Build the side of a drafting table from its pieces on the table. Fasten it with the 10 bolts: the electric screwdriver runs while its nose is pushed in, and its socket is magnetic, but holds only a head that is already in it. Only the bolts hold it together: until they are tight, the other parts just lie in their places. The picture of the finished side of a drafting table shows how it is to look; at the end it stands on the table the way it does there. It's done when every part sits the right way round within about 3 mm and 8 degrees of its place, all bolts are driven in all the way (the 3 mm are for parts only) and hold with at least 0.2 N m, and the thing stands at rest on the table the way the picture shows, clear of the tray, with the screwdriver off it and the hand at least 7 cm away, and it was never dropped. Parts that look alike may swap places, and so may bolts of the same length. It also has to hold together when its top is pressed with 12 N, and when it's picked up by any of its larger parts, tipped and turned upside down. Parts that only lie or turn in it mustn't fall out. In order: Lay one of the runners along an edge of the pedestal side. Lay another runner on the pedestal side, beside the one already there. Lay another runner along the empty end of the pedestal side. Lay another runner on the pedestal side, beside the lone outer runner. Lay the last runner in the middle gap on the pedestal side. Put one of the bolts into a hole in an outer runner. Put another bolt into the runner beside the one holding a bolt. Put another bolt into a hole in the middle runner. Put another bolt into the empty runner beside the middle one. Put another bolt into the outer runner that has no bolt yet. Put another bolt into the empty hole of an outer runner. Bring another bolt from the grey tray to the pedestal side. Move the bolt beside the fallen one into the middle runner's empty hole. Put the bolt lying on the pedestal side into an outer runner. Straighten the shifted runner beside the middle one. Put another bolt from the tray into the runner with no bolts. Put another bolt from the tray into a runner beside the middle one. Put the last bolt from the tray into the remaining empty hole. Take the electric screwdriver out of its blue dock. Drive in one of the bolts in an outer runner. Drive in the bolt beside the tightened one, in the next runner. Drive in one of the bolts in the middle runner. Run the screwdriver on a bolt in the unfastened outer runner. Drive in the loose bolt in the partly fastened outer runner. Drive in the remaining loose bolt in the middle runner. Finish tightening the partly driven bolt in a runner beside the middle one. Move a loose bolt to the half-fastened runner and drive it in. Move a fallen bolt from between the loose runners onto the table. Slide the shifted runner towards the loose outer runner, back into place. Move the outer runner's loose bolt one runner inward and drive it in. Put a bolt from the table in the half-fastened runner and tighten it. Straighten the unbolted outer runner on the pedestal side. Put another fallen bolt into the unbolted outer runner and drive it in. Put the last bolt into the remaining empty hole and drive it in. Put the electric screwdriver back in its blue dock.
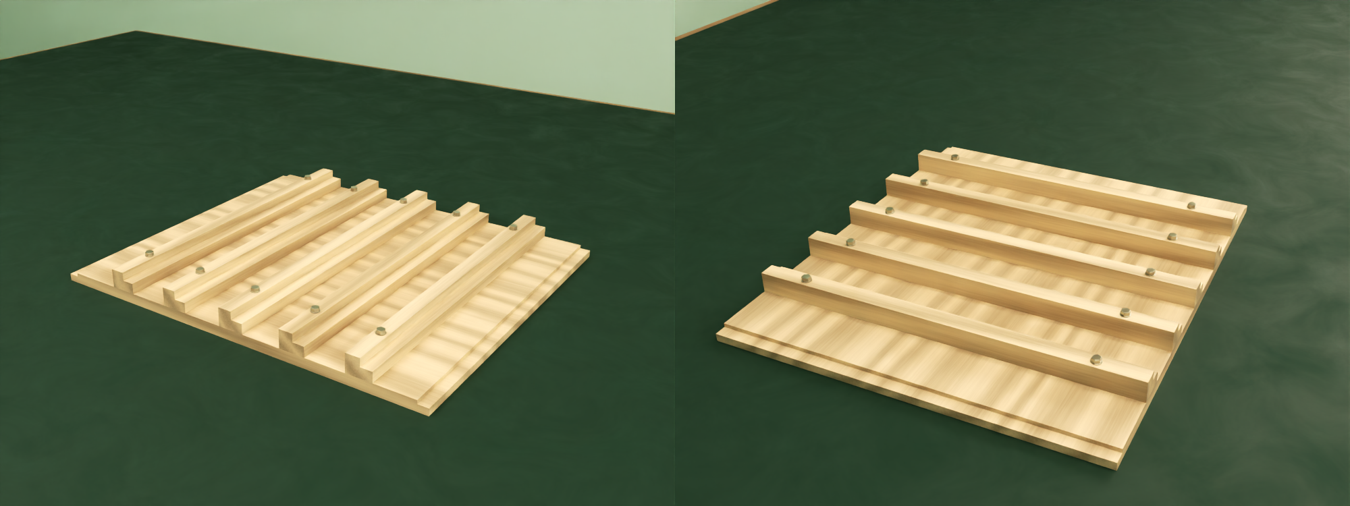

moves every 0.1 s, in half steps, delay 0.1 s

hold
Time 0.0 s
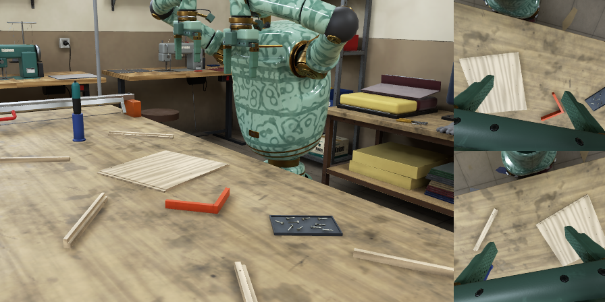C515 R467531657501600500559499420110e437484723 L509534593499600501558502419110e574497565

L501498502
hold
R501498502
hold
hold
hold
L500500500
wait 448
L498502501501500502500
L495504503502498503500
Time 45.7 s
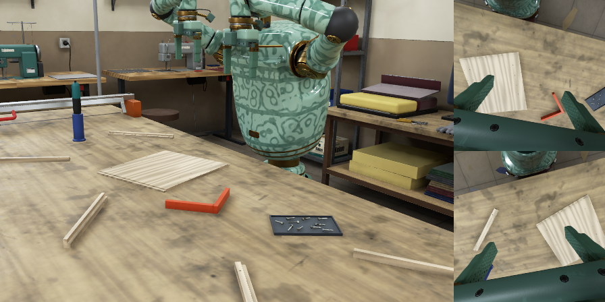C515 R467531657501600500559499420110e437484723 L509534593499600501558502419110e574497565

L491506504505496504500
L488510503506496506500e502504499
L483514504507496507500
L479514505509494511500e505510497
L472516505512492514500
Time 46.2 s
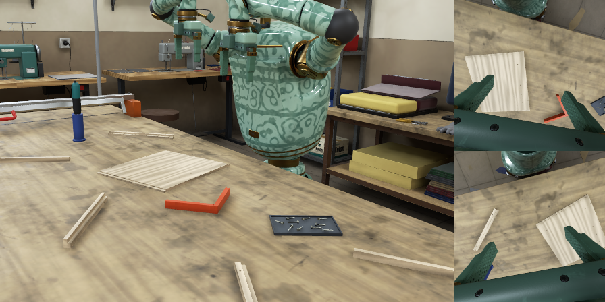C515 R467531657501600500559499420110e437484723 L506536594495600506560508420110e574499565

L466518503511492517500e504514495
L463520503512492518500
L458520502512492521500e507516496
L451522499511492524500
L445520494512494528500e508520494
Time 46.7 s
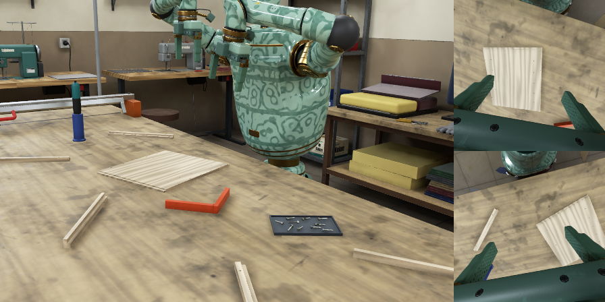C515 R468531657501600500559499420110e437484723 L497541595480597516563525427110e575503563

L443516490510494532500
L442516489509494535500e511522495
L437516485508494538500
L432512478505496543500e514526496
L434506474501496545500
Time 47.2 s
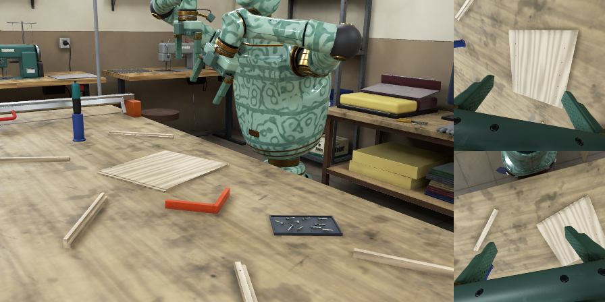C515 R467531657501600500559499420110e437484723 L482546592453585522557549433110e577509562

L439498471499498549500e517524496
L443492469494500552500
L443484466489502556500e518526498
L449468467481504558500
L458452473475508563500e514518500
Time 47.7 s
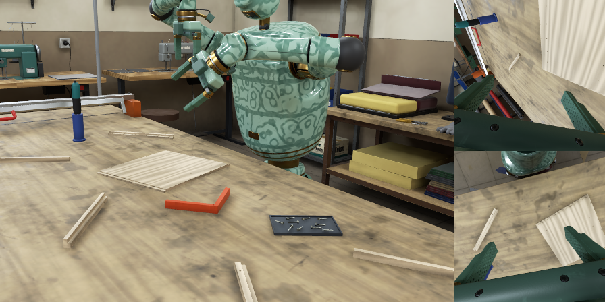C515 R467531657501600500559499420110e437485723 L465546584421558521531566432110e580516561

L465436480465512567500
L470418491455518569500e507510500
L482404512448524569500
L495396535442528568500e497498499
L507402550439530563500
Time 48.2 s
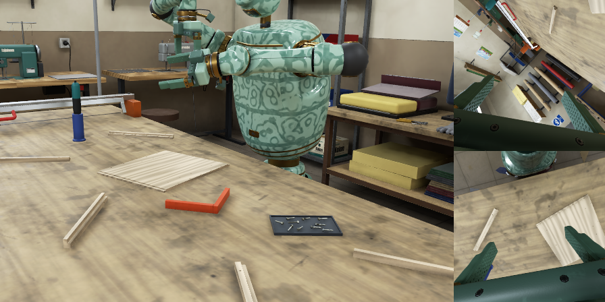C515 R467531657501600500559499420110e437484723 L457528581403512523485544412110e582518561

L517414565436534560500e492500498
L528426578434538556500
L538450585434540549500e488494501
L547472589434544545500
L554496584433546540500e488492501
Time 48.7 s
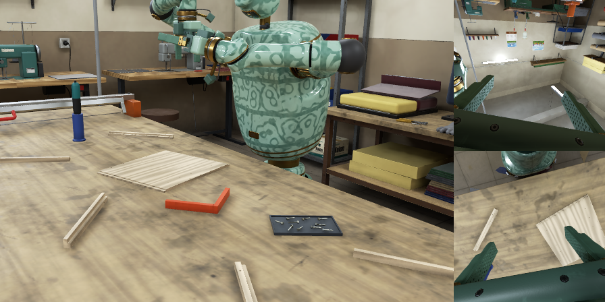C515 R467531657501600500559499420110e437484723 L463508599417485554451474417110e580517560

R500502500 L556520573431546534500
L555538560431544527500e488492501
L556554547432544521500
L554566531433542516500e486490500
L552574513432540510500
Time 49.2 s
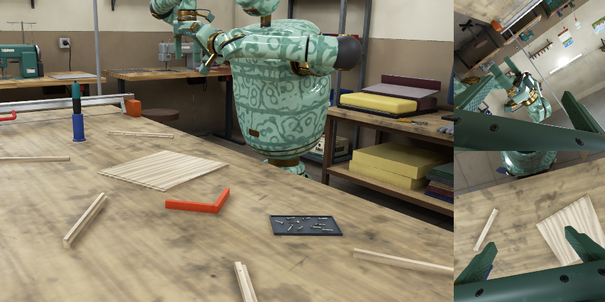C515 R467531657501600500559499420110e437484723 L478514616448509585443422473110e577514561

L546576493433536504500e488490501
L542572479436532502500
L537572465438528498500e487490502
Re501492502 L534562453441524494500e489488502
L530558444443518490500e489490502
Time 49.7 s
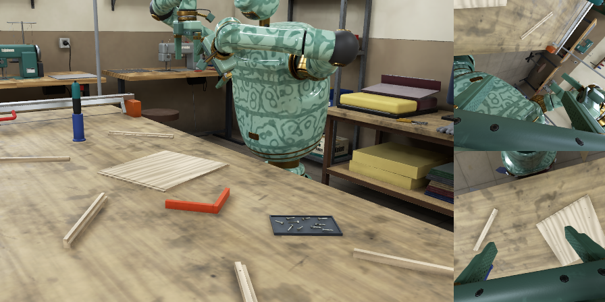C515 R467531657501600500559499420110e437485723 L489534614473556579449423537110e575512561

L528546438444514489500e489486502
Re497502499 L523542434449512489500
L515530429453508488500e489490502
Re501494502 L519518434456504489500e490498499
L518516437458500487500e490504499
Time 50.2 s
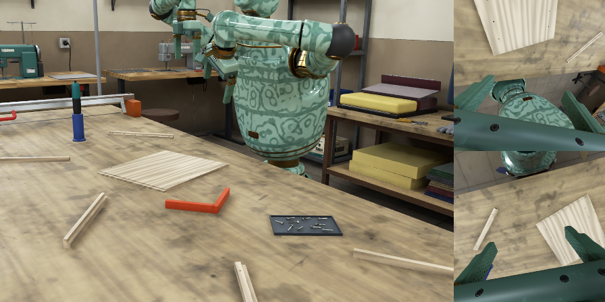C515 R467531657501600500559499420110e437485723 L495546597487587547450454573110e573508562

L515502439462500490500
L515504447467498491500e494494502
Re501494502 L510498450470496491500
L509496456474496491500e493496500
L510492464477496494500
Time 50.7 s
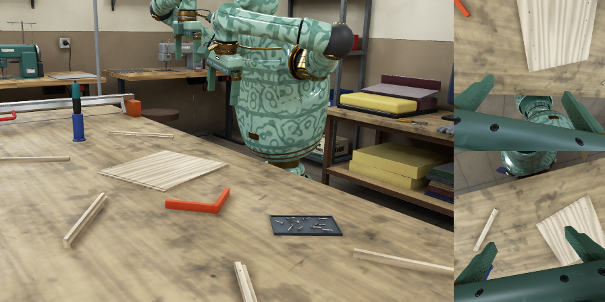C515 R467531657501600500559499420110e437485723 L499548582496598517446483582110e572507562

L508498468482496495500e494506499
L505494472485496496500
L507494481488496496500
L504492488491498497500e497498499
L502496492494498499500
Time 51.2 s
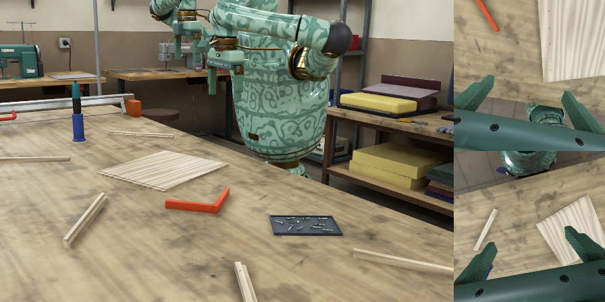C515 R467531657501600500559499419110e437485723 L501547574500600502443499582110e571506562

hold
hold
hold
hold
hold
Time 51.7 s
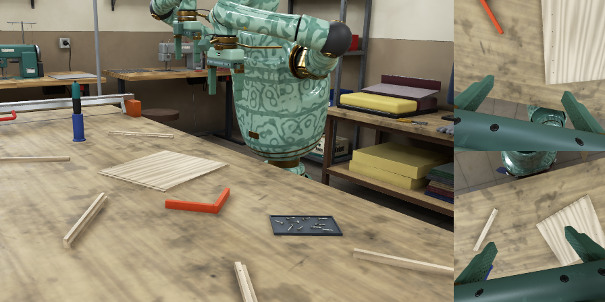C515 R467531657501600500559499420110e437485723 L501547573501600499442501581110e570506562

hold
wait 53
R499502503
R496508508500504500500
R490518514500510500492
R481530522500514500500
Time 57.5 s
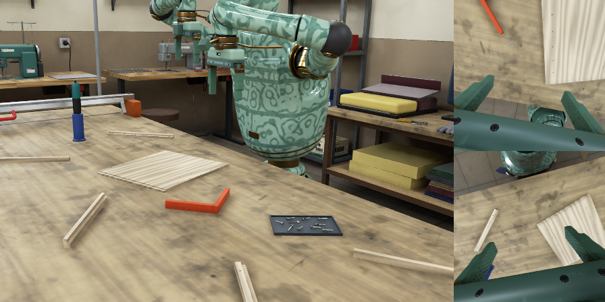C515 R467532658501600500558499418110e436485724 L501546573501600499442501581110e570506562

R475542531500518500479
R468552538500524500500
R464558543500528500480
R461562546500530500500
R460566548500530500493
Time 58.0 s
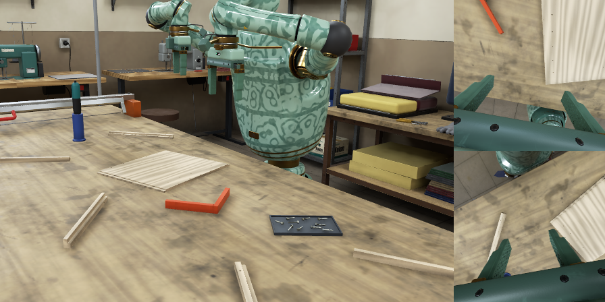C515 R459545667501600500540499408062e431493733 L501546573501600499442501581110e570506562

R459570550500532500500
R458572552501534502500
R455576555501534502500
R455576555500534500500
R455574555500534500500
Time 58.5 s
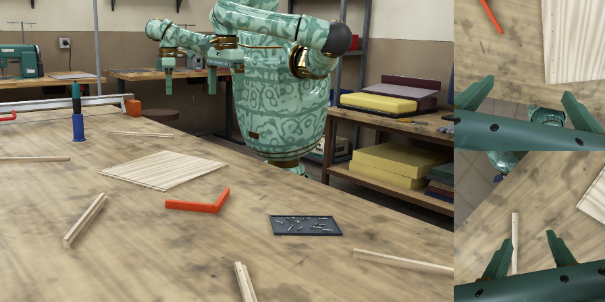C515 R447565681501600499511499401055e428506750 L501546573501600499442501581110e570506562

R460570551501532502500
R466558542501528502500
R475544534500520500500
R482530524500514500500
R488518515499508503500
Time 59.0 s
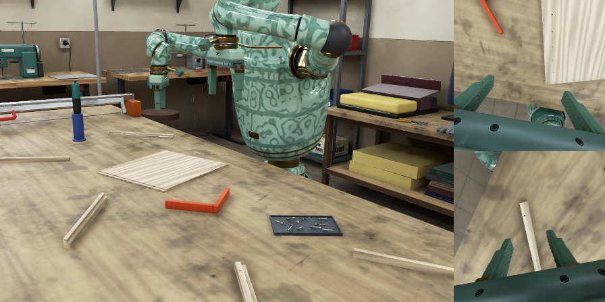C515 R437581692501600499486500401055e430517764 L501546573501600499442501581110e570506562

hold
hold
hold
hold
R501500502
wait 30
R500502500500500500503
R496508501
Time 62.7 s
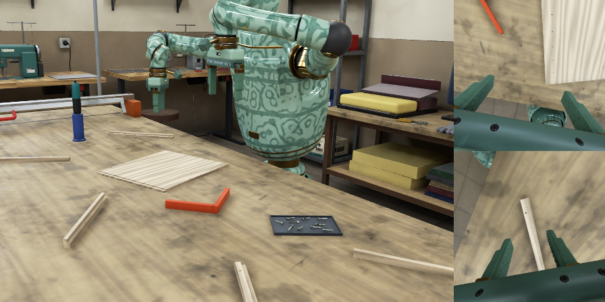C515 R436582693500600499484499401055e430518766 L501546573501600499442501581110e570506562

R491520501500500500495
R485536503
R478548503500500500491e499512498
R473558503
R476560504500500500497
